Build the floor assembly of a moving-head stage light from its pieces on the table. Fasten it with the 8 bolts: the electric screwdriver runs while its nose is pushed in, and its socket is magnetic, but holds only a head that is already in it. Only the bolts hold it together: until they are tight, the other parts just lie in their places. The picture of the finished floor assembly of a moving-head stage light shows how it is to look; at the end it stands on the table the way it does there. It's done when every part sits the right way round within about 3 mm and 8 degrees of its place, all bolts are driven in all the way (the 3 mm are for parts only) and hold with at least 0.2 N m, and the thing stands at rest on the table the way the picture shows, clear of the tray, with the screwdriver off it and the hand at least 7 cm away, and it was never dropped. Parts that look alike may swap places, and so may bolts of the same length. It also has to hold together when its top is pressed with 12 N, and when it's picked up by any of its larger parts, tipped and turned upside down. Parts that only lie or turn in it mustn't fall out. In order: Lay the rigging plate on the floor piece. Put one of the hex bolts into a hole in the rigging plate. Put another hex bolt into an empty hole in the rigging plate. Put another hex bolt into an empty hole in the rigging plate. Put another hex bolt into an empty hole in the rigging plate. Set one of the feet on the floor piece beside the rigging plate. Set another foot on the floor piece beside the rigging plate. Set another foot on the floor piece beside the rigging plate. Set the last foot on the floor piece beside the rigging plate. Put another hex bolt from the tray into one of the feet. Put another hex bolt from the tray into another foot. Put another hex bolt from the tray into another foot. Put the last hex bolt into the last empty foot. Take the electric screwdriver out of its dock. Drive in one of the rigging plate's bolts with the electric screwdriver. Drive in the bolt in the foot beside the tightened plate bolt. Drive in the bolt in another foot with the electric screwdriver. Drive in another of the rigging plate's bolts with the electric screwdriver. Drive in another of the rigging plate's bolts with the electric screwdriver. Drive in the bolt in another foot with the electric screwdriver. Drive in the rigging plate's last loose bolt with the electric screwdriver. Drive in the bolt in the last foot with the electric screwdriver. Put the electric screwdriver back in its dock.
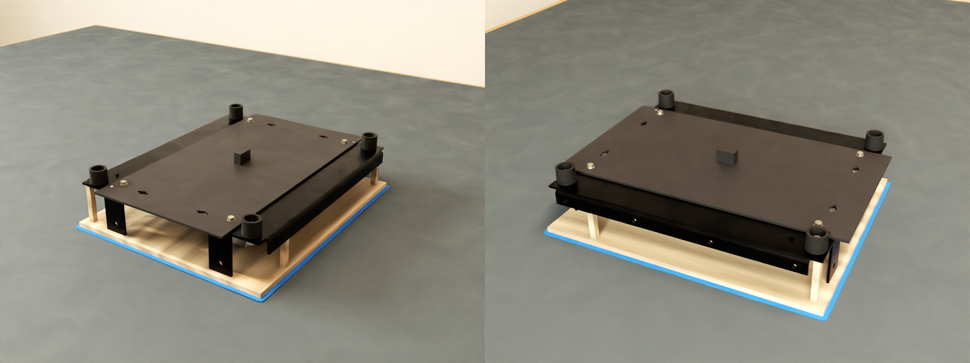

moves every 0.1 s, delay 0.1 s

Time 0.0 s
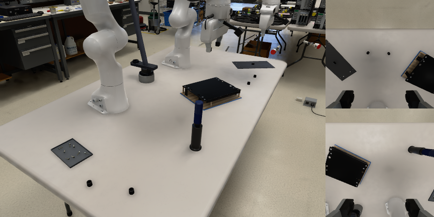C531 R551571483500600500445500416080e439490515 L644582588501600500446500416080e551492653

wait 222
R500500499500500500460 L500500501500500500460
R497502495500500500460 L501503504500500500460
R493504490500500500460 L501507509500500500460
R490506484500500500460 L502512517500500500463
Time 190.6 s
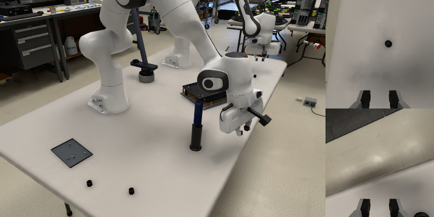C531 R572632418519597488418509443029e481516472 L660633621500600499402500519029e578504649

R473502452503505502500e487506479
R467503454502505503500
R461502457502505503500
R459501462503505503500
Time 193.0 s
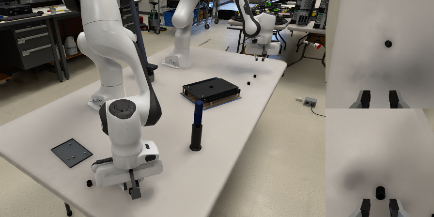C531 R474651376500600501404500471029e449517453 L660633621500600499402500519029e577504649

hold
R500500500
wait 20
R500503500
R500506500
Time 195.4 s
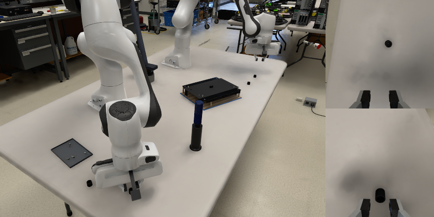C531 R474651376500600500404500471029e449518453 L660633621500600499402500519029e578504649

R500508500
R500507499
R500506499
hold
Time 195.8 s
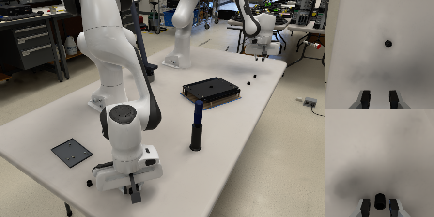C531 R474654376500600500404500471029e449519451 L660633621500600499402500519029e578504649

R500501500
R500500500500500500483
hold
hold
hold
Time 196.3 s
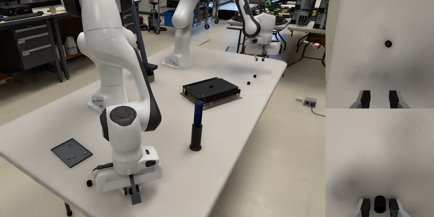C531 R474654376500600500404500471017e449520451 L660633621500600499402500519029e578504649

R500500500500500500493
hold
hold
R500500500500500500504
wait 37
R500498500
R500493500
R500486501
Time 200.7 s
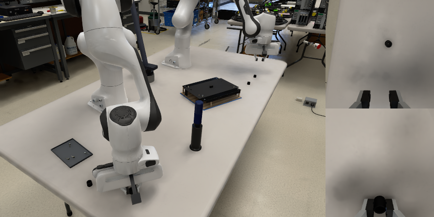C531 R474653376500600500404500471017e449519452 L660633621500600499402500519029e578504649

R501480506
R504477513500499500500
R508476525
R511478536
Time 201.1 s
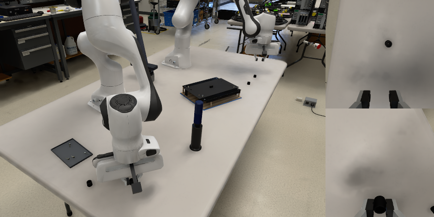C531 R476644381500600500404500470017e449512459 L660633621500600499402500519029e578504649

R514483544500499500500
R515487548501498500500
R517491549501498501500
R519493548501498501500
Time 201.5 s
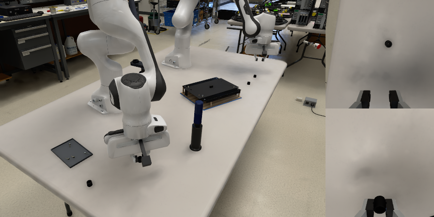C531 R482638400500600499405500469017e450502472 L660633621500600499402500519029e578504649

R521498548501498500500
R522500548501498500500
R522500549500498500500
R522498549500497500500
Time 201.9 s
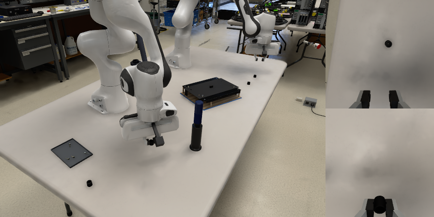C531 R491637421499600500406499466017e452498481 L660633621500600499402500519029e578504649

R523497548
R524497547501498500500
R525498546501498500500
R526499547501497500500
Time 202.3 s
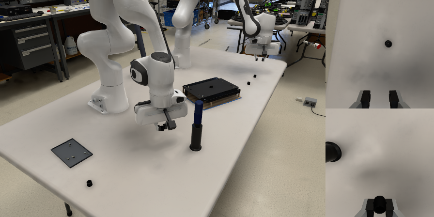C531 R501636441500600500407500464017e454495491 L660633621500600499402500519029e578504649

R527500547
R528500546500498500500
R528499546500498500500
R528498545501497500500
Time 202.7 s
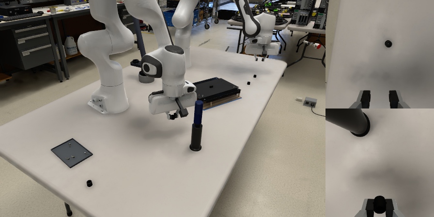C531 R513636460499600499408499461017e457494497 L660633621500600499402500519029e578504649

R530499543501497500500
R532500543
R533499543500498499500
R534498542500497499500
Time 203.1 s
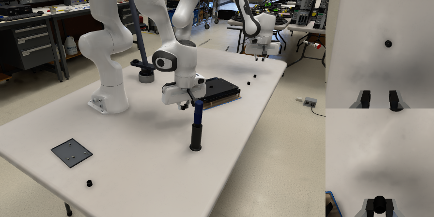C531 R526635478499600499409499459017e460494501 L660633621500600499402500519029e578504649

R534499541
R534500540501498500500e515506496
R534499539501498500500
R534499537501498499500
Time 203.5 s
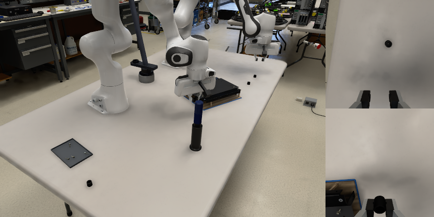C531 R540635495499600499410498456017e467496500 L660633621500600499402500519029e577504649

R531502534501498499500
R526505528
R518508519
R511509510
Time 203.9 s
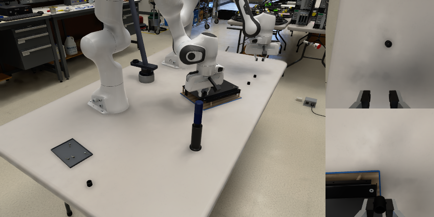C531 R551637507499600500411499455017e475500499 L660633621500600499402500519029e577504649

R505510504
R502510502
R500509501
R500506499
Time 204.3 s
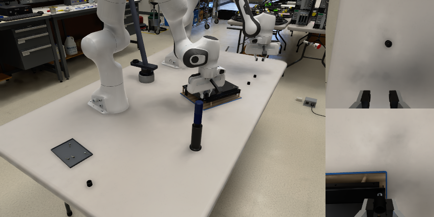C531 R552641508499600500411499455017e479503498 L660633621500600499402500519029e578504649

R500503500
hold
hold
hold
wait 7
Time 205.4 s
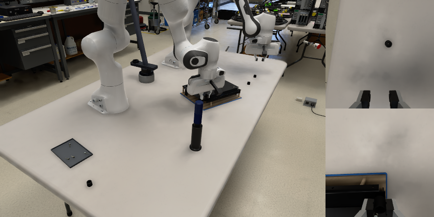C531 R552641508499600500411499455017e479503498 L660633621500600499402500519029e578504649

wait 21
R500501501
hold
R500502500
R500502500
hold
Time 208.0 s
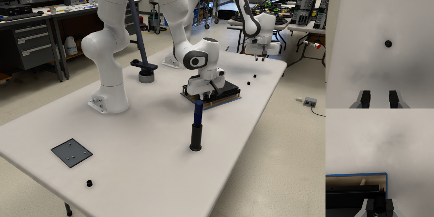C531 R552642508499600500411499455017e480504498 L660633621500600499402500519029e578504649

hold
R500501500
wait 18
R500500500500500500514
R500500500500500500509
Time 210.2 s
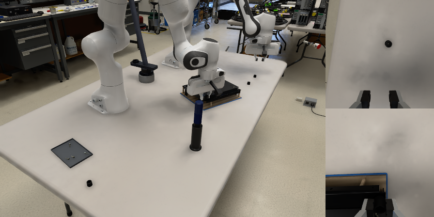C531 R552642508499600500411499455017e480504498 L660633621500600499402500519029e578504649

hold
hold
hold
hold
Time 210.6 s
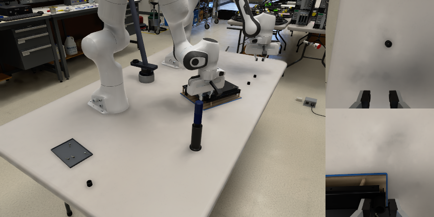C531 R552642508499600500411499455026e480504498 L660633621500600499402500519029e578504649

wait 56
R500498500
R500493500
R499487498
R496483494
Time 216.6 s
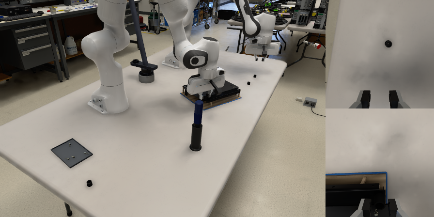C531 R552640508500600500411500455026e478502498 L660633621500600499402500519029e578504649

R491483488500500500504
R484487477
R478493467501501501500
R473498460501502501500
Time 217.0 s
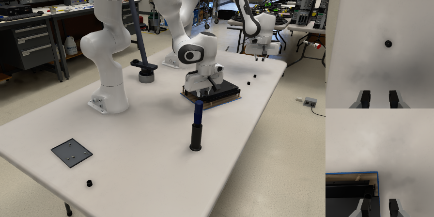C531 R546634499500600500411500455030e469497500 L660633621500600499402500519029e578504649

R470501458
R468502457499502500500
R467502457
R466501458500502501500
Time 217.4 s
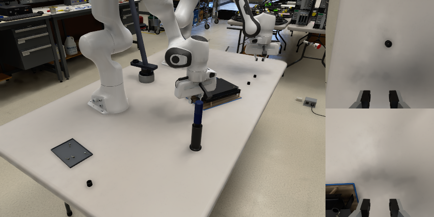C531 R533635482500600500410500457030e463495499 L660633621500600499402500519029e578504649

R466501458500502501500
R465501458499502500500
R465501459499502500500
R466502460500503501500
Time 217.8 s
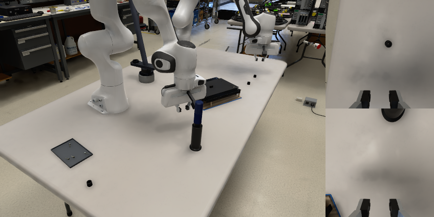C531 R518635464500600501409500459030e458494498 L660633621500600499402500519029e578504649

R466502459
R464503459499502500500
R463502460499502500500
R463502461
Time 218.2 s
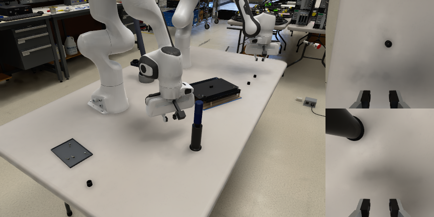C531 R503636447500600501408500462030e454494493 L660633621500600499402500519029e578504649

R464502460499502501500
R463503461499503501500
R463502461500503500500
R463500461
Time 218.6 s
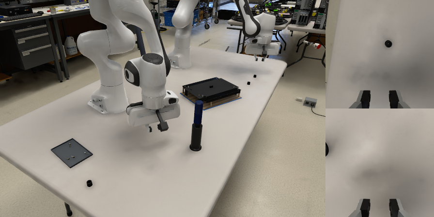C531 R488637431500600501407500464030e451495487 L660633621500600499402500519029e578504649

R463500461500502500500e487504484
R463501461499502501500
R462501461499503501500
R462502462
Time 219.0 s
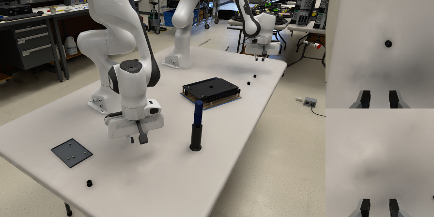C531 R472638415499600501406500466030e446497480 L660633621500600499402500519029e578504649

R462502462500502500500
R461503463500502500500
R461504464499502500500
R462506464499502500500
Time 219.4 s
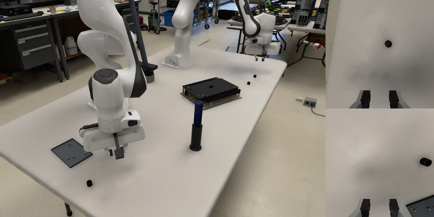C531 R455639399500600501405500469030e441501472 L660633621500600499402500519029e578504649

R465508465499502500500
R468513469
R473517475
R481519484
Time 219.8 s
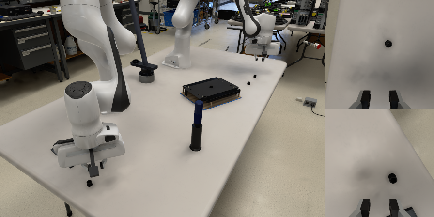C531 R442644387500600501405500470030e437507463 L660633621500600499402500519029e578504649

R489518491
R496516496
R499512499
R500506500
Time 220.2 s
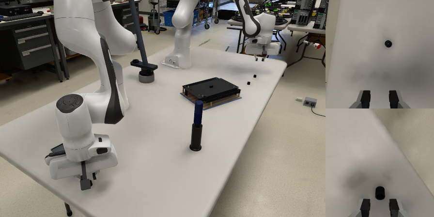C531 R438651384500600500405500470030e436512457 L660633621500600499402500519029e578504649

hold
hold
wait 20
R500502500
R500505499
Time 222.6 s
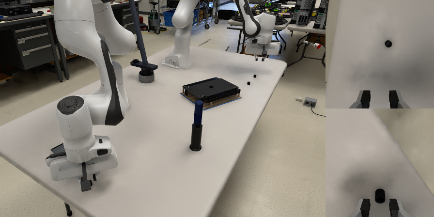C531 R438651384500600500404500470030e436512457 L660633621500600499402500519029e578504649

R500507499
R500506500
R500505500
R500503500
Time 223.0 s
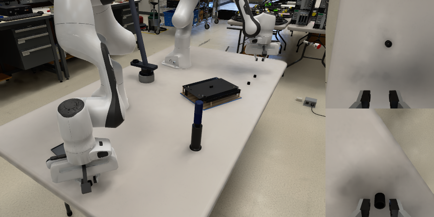C531 R438653384500600500404500470030e436514455 L660633621500600499402500519029e578504649

R500502500
R500500500500500500483
hold
R500500500
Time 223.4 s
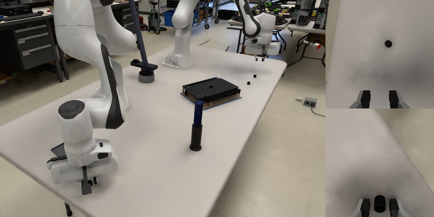C531 R438654384500600500404500470028e436514455 L660633621500600499402500519029e578504649

hold
R500500500500500500493
hold
hold
R500500500500500500504
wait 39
R500495500
R501489501
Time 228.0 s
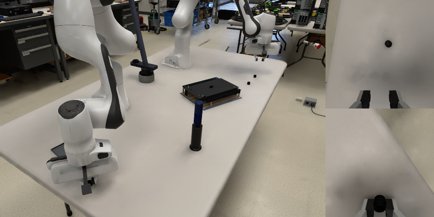C531 R438654384500600500405500470016e436514455 L660633621500600499402500519029e578504649

R504481503
R508478507
R517476513
R527478521
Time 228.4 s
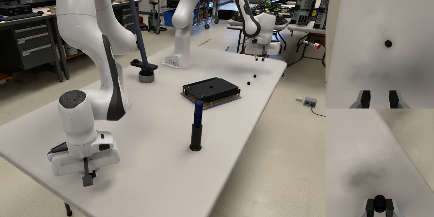C531 R442645387500600500404500471016e437508462 L660633621500600499402500519029e578504649

R535482527
R537487532501499500500
R538492536501498500500
R539495537500498500500
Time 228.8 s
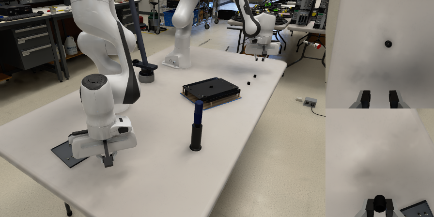C531 R457639400500600500405500470016e443501473 L660633621500600499402500519029e578504649

R539497538500498500500
R537497538501498500500
R536497539501498500500
R535498540501498500500
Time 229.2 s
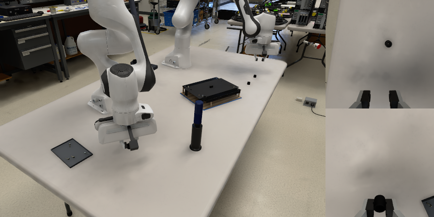C531 R473638416499600500405499467016e447497481 L660633621500600499402500519029e578504649

R535499541
R534499542500498499500
R533499543
R532498543500498500500
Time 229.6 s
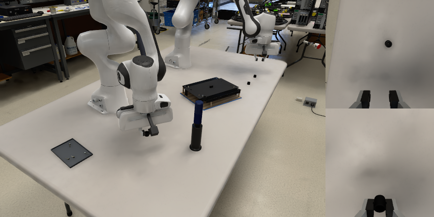C531 R487637433500600500406500465016e451495489 L660633621500600499402500519029e578504649

R531499543501498500500
R529500544501498500500
R528500545501498500500
R527500547500498500500
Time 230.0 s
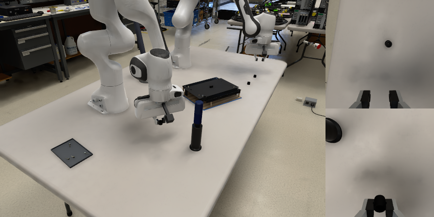C531 R500637452499600500407499464016e453493496 L660633621500600499402500519029e578504649

R526500548500497500500
R525500549
R523499550501498499500
R522498550501498499500
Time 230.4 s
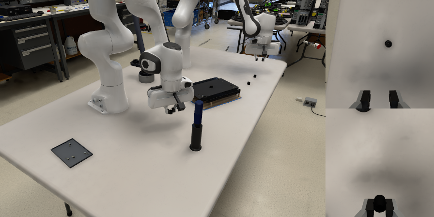C531 R510636472499600499408499461016e455492504 L660633621500600499402500519029e578504649

R521499550501498500500
R520501551501498500500
R519501551501498500500
R518500552501498500500
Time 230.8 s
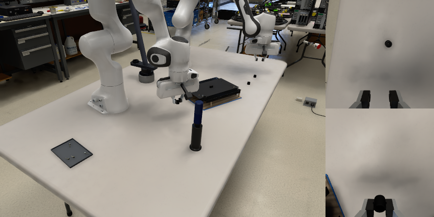C531 R519636493499600499409499459016e456492509 L660633621500600499402500519029e578504649

R517500552501498500500
R516500553501497499500
R514500553
R512499553501498500500
